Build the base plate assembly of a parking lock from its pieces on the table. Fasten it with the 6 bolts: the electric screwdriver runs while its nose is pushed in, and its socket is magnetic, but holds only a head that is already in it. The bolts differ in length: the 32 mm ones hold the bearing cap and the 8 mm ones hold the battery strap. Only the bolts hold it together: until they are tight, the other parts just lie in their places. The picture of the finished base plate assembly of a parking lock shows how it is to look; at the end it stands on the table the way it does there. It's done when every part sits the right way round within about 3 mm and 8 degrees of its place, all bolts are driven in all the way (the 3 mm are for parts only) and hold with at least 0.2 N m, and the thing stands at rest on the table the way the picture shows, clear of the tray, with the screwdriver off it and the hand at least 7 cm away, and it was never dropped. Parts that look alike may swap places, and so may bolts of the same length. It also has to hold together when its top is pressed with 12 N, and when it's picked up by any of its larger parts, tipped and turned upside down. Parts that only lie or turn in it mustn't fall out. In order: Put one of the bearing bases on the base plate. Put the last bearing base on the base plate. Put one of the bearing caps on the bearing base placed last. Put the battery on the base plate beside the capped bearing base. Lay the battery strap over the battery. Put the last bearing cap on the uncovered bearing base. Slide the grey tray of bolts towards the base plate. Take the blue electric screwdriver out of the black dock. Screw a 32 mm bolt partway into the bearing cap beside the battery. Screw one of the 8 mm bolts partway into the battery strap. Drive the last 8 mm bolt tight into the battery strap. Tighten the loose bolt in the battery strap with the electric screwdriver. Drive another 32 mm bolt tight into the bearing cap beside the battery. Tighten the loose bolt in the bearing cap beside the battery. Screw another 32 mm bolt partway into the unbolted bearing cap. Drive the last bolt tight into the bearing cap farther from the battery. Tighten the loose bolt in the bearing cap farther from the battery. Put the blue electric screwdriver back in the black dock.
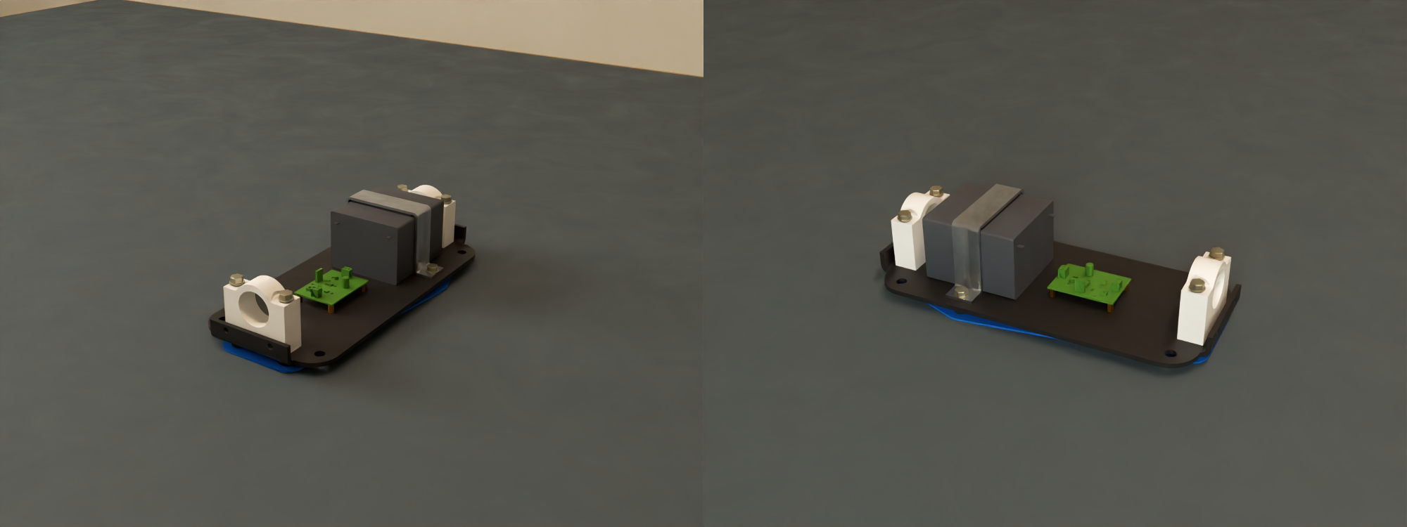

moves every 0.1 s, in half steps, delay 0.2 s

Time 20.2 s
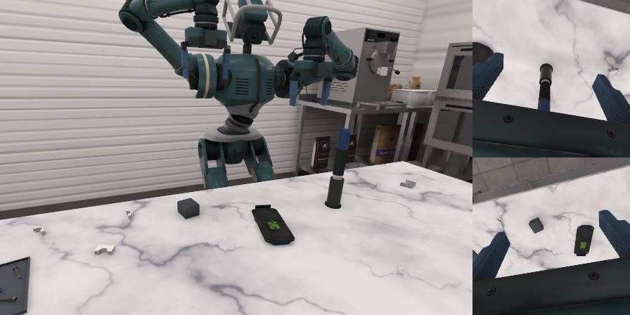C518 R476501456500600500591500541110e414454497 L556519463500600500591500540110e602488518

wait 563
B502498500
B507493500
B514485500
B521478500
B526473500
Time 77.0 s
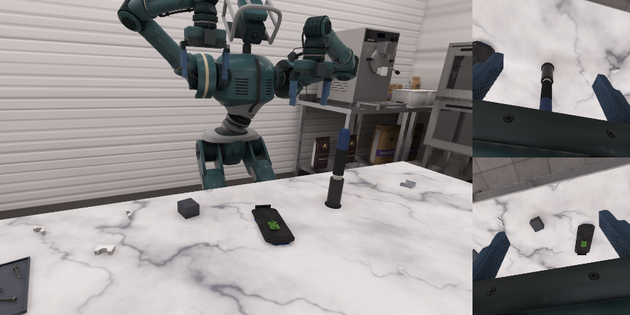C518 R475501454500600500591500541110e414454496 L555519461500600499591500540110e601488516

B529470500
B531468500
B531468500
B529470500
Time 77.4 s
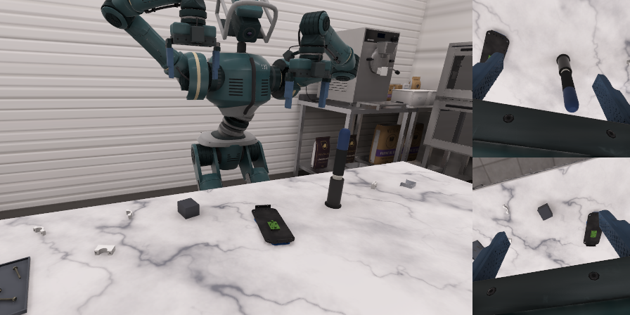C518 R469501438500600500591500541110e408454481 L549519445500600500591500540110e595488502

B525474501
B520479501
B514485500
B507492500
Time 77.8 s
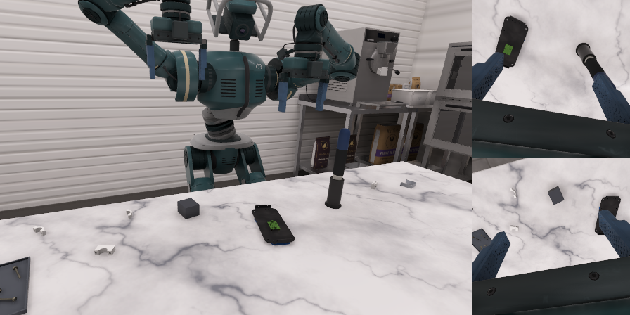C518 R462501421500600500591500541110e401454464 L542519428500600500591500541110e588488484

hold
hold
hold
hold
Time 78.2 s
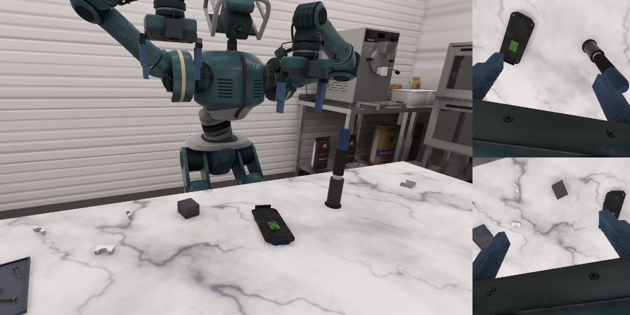C518 R460501417500600500591500541110e398454459 L541519425500600500591500541110e586488479

hold
hold
hold
hold
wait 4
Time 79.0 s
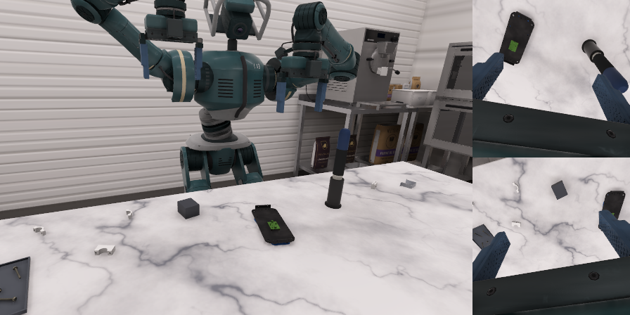C518 R461501417500600500591500541110e398454459 L541519425500600500591500541110e586488479

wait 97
L505504507500494500500
L515510514500488500460e521496514
L529518527500478500460e541488528
L542526540500466500460e556482544
L551534551500456500460e565484555
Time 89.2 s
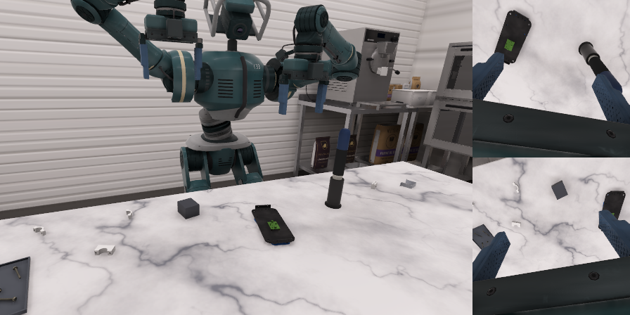C518 R460501417500600500591500541110e398454459 L543521427500600500588500547105e588488481

L556540558500452500460
L558540562500450502460
L558542562502450502460
L558540560502450500462
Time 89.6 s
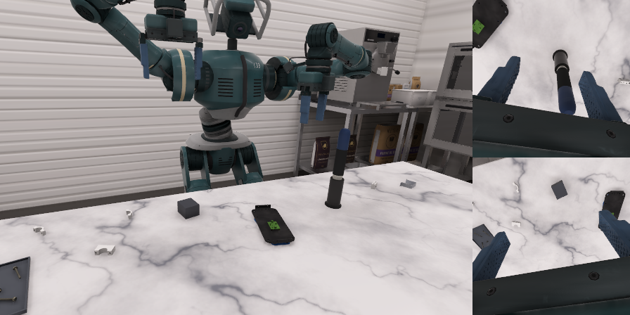C518 R461501417500600500591500541110e398454459 L555528438501600499568500573069e602486492

L558540558502450500500e547514569
L560542558500450500500
L561540556500450500500
L563542555502450500500
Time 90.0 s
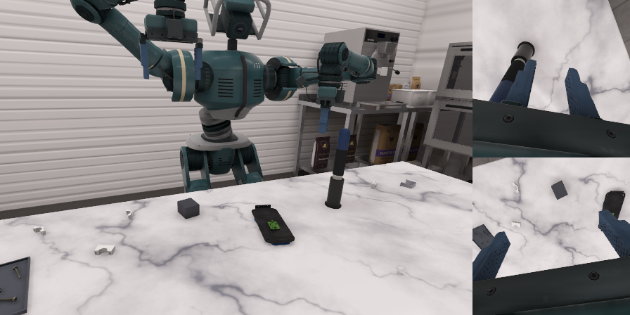C518 R461501417500600500591500541110e398454459 L568538452500600499535500594033e615490507

L563544551502450500500
L566544543500452498500
L569544537500452498500
L571544533500450500500
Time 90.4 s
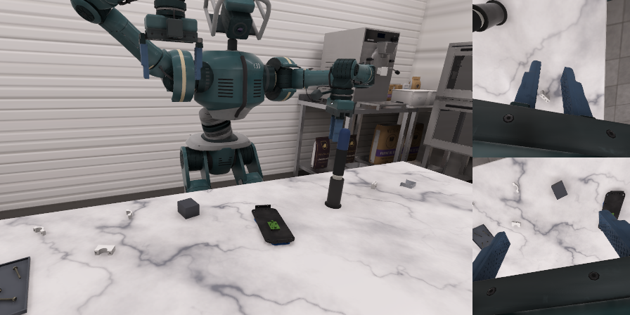C518 R461501417500600500591500541110e398454459 L584548464501600500492500600026e624497528

L574546528500450500500
L577546518500452500500
L578544508500454500500
L576544500500454500500
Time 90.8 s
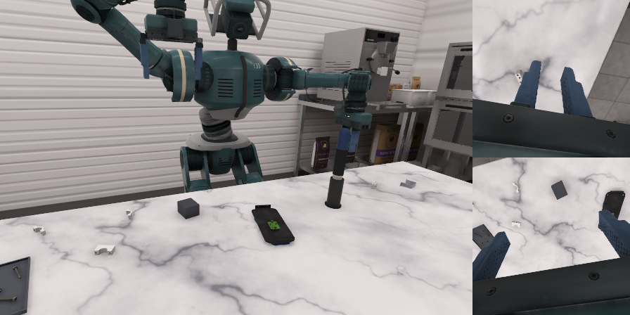C518 R461501417500600500591500541110e398454459 L598557470500600500459500591026e626500538

L575542490500458500500
L570540483500464500500
L562540482500470498500
L546540485500478498500
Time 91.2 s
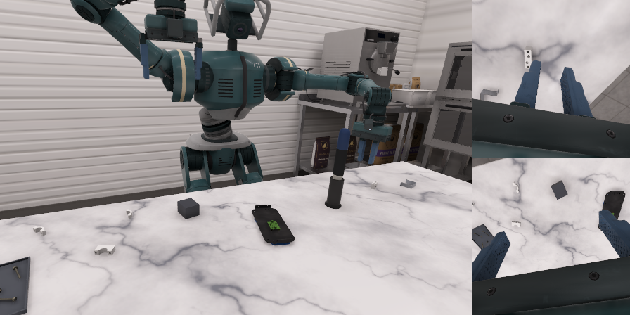C518 R461501417500600500591500541110e398454459 L615567469500600500431500573026e626503543

L527536489500486500500
L513528493
L504518496
L500508498
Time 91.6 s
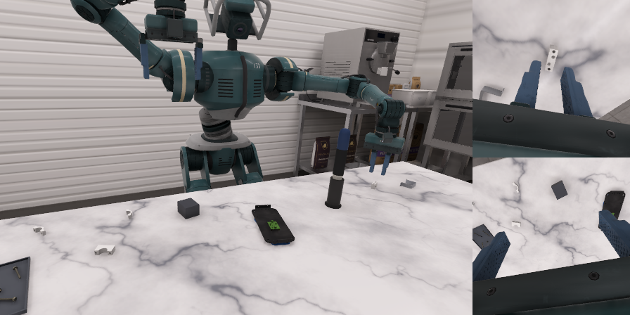C518 R461501417500600500591500541110e398454459 L624575466500600501421499561026e626506540

hold
hold
hold
hold
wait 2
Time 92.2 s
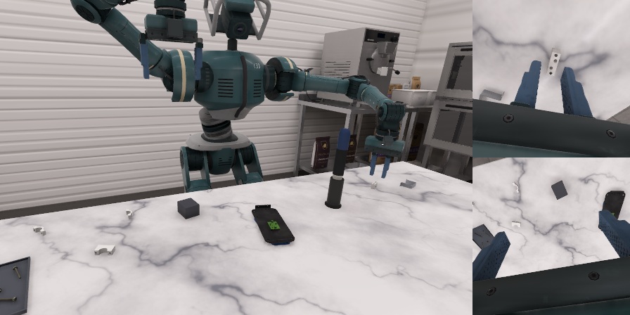C518 R461501417500600500591500541110e398454459 L624577466500600500421500562026e626507539

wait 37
L500502502
L500506502
L500514504500502500500
L500520504
L500524504
L500526504500502498500
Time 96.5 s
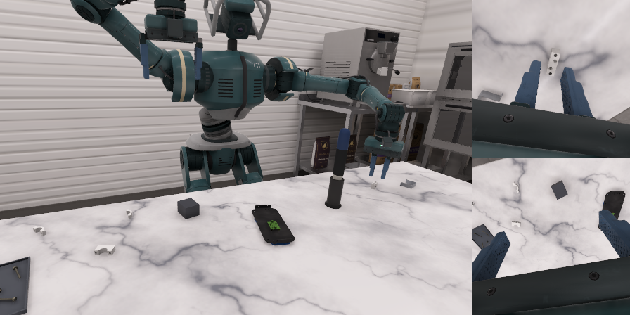C518 R461501417500600500591500541110e398454459 L624579466500600500422500562026e626507539

L498526504
L498522502
L500516500
L500512500
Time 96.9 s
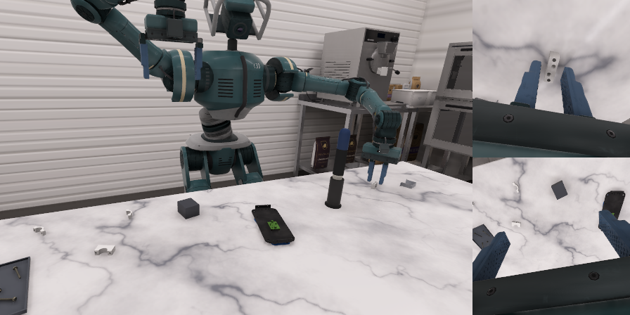C518 R461501417500600500591500541110e398454459 L623585467501600501422500563026e625510539

L500506500
hold
L500500498500500500474
hold
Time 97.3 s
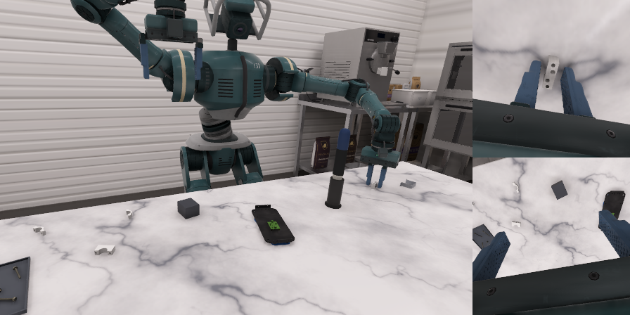C518 R461501417500600500591500541110e398454459 L623587467501600500422500563026e625510539

L500500500
hold
hold
hold
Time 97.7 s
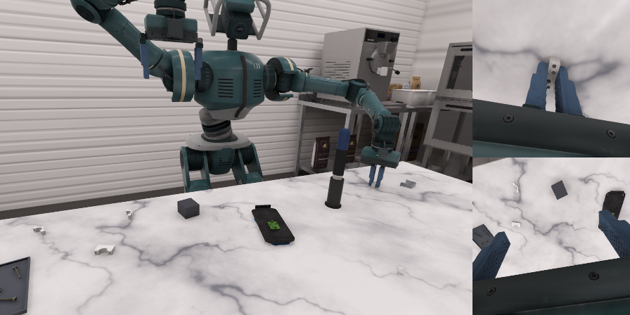C518 R461501417500600500591500541110e398454459 L623587467501600501422500563011e625510539

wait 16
R500500500500502500500
R500502502500504498500
R498502502503510494500
R498504502505514492500
R498506504505520490500
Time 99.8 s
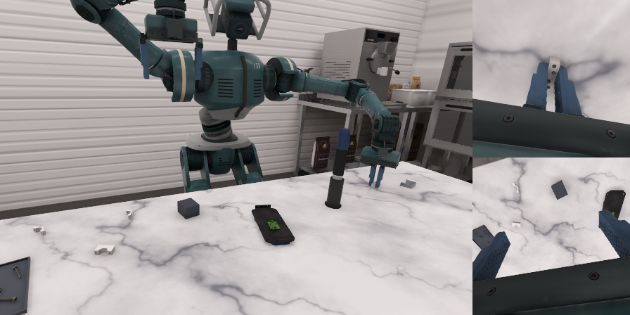C518 R461501418501600500592500539110e398454459 L623587467501600501422500563010e625510539

R497506506507526489500
R499506508510530485500
R499508508512534483500e477516512
R501510510516538482500
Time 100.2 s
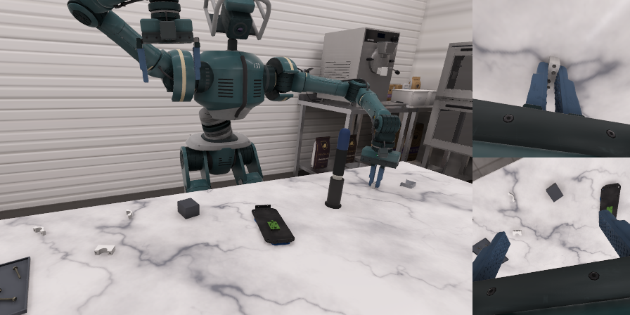C518 R460502418508600503597491525110e395457460 L623587467501600501422500563010e625510539

R503508510518542480500
R505508511522546478500
R507506511527548477500e471532511
R511506511531550475500
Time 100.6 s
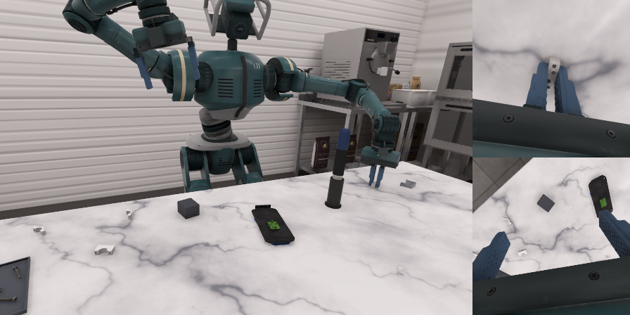C518 R460504420525596510597476494110e389462462 L623587467501600501422500563010e625510539

R515504514537552476500
R517502514543554474500
R521498514549554475500e473548509
R523496514555552473500
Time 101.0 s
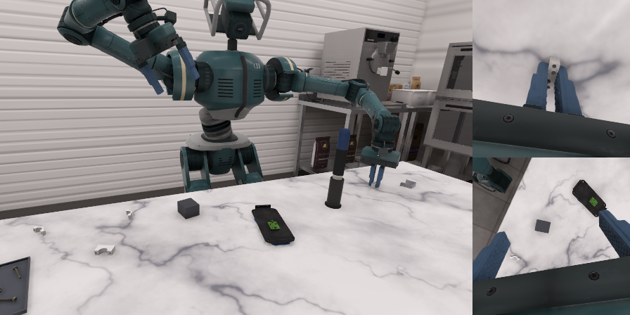C518 R463505423547586518580466452110e382470464 L623587467501600500422500563010e625510539

R527492513563550474500
R529488511569548475500
R529488509572544479500
R527490507578540482500
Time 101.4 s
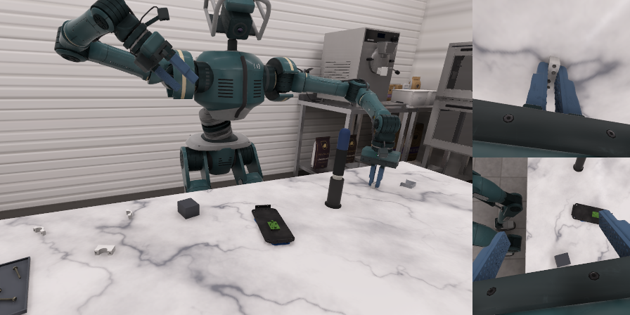C518 R468504426572564525546482413110e377482465 L623587467501600501422500563010e625510539

R526494501582536486500
R523500494583530492500e501548492
R521510490584526501500e503548490 Le500494500
R520522486584524505500
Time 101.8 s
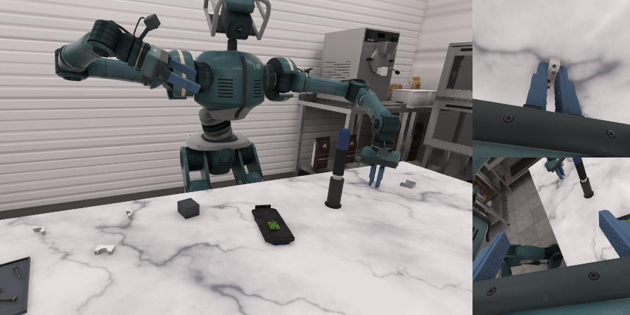C518 R474502427589536530518533407110e375496465 L623587467501600501422500563010e625510539

R520530484584522509500
R522534484583520513500
R526534487583516515500
R527536491585514515500
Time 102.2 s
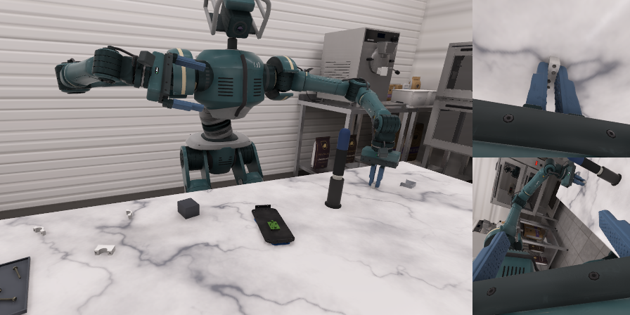C518 R479507425594518530502583445110e376506462 L623587467501600501422500563010e625510538

R529538493585510515500
R531538495583508516500
R534538499581506516500
R536538504579504518500
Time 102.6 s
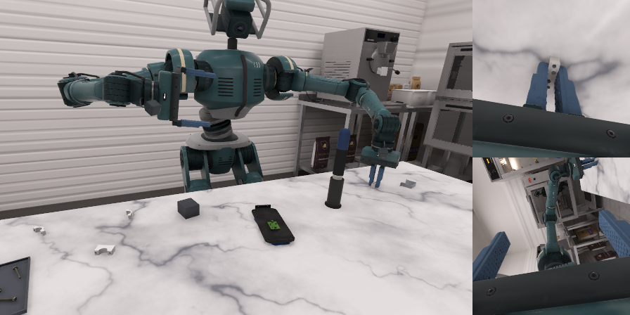C518 R486516422596507529488598515110e380517458 L623587467501600501422500563010e625510538

R538538504577502518500
R538536506575500518500
R537534510572500519500
R537532514570498519500
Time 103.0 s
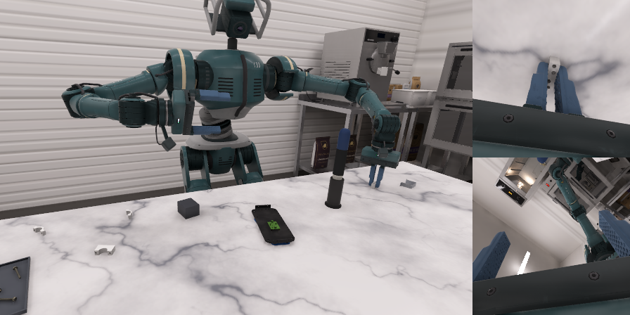C518 R494524423596502529478570568110e385524455 L623587467501600501422500563010e625510538

R539532516566496519500
R537530516562496520500
R534528518560496520500
R534528520556496520500
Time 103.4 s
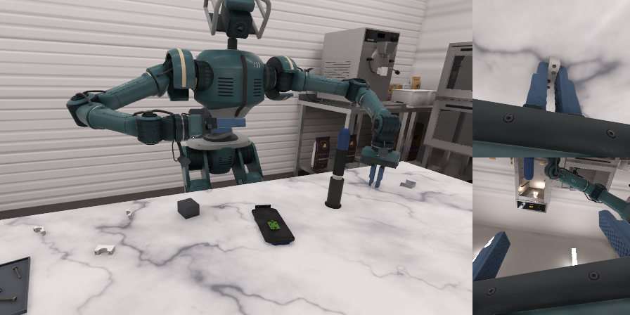C518 R502532426595499532469522593110e390528451 L623587467501600501422500563010e625510538

R532526519550496519500
R530524519546496519500
R528522519545496517500
R524520519541494516500
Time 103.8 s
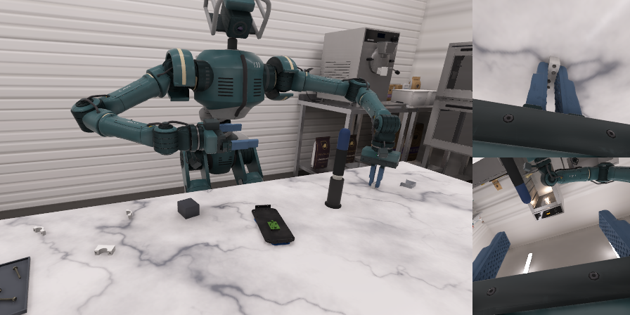C518 R510538430594499535466477591110e394531448 L623587467501600501422500563010e625510538

R522518516535494516500
R520516516531496515500
R517514514527498513500
R513512513523498510500
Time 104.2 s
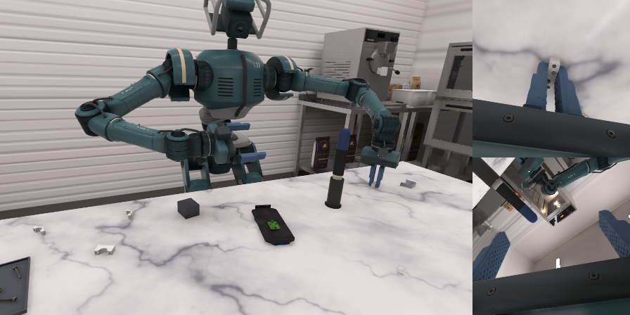C518 R515542434592499538467447578110e398532445 L623587467501600501422500563010e625510538

R511510511517498510500
R509508509513498507500
R508504505510498505500
R504504502506498503500
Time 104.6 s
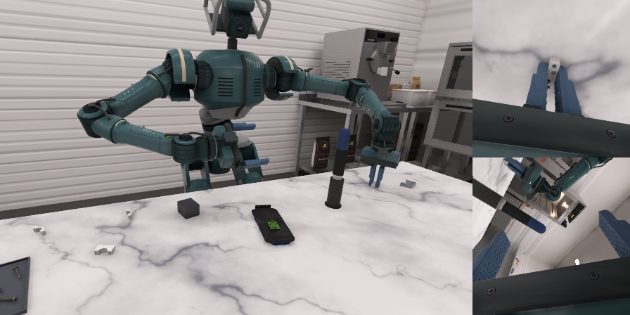C518 R518544436592500539471434569110e399533444 L623587467501600501422500563010e625510538

hold
hold
hold
hold
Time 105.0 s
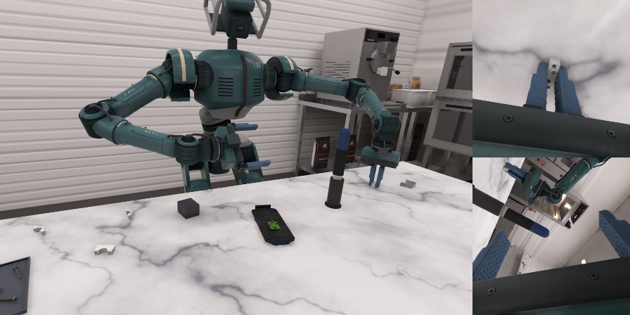C518 R519545437591500540471430565110e400533443 L623587467501600501422500563010e625510538

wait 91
L500498500
L500492500
L498482500
L492468499498496504500
L484458496497490510500
L467460493496478520500
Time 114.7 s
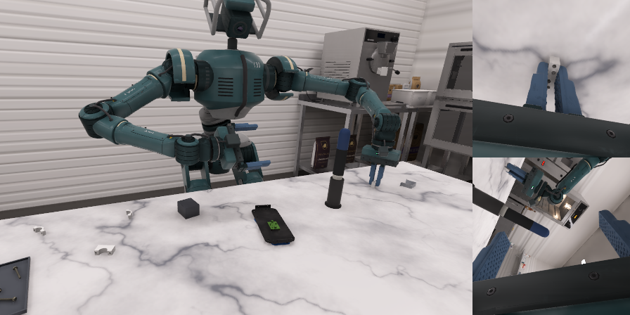C518 R519545437591500540471430565110e400533443 L623585467501600500422500563010e625509539

L447462487493466527500
L429466483492456535500
L418468480494450544500
L416470477497450548500
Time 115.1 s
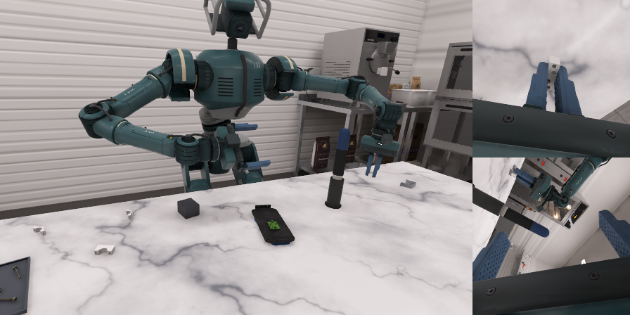C518 R519545437591500540471430565110e400533443 L616576465488599496414491550010e626507541

L416472477501452550500
L418470480505452553500
L418468480509454553500
L418468480513458554500e500504502
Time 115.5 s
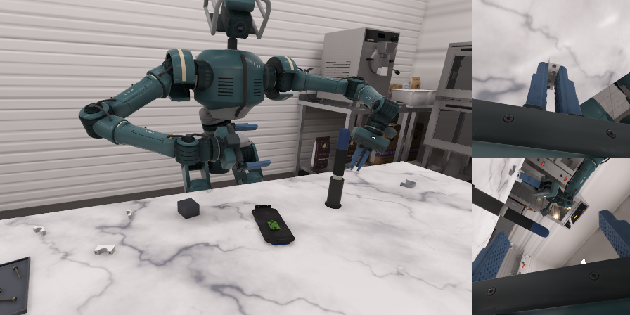C518 R519545437591500540471430565110e400533443 L597569461458589484410460515010e626509544

L418468480514462556500
L417466482518464558500
R502498502 L417464482520468558500
R508498505 L420464480522472559500
